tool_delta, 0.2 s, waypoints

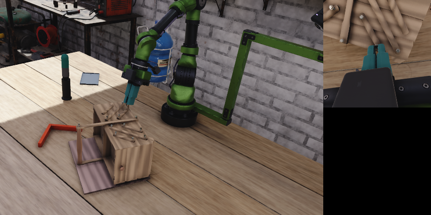R -59 516 948, -19 94 -30, -78 5 62, 6. Camera 708, 6 49 87, 99 -12 0

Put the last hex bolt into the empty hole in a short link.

R498501503500500500494
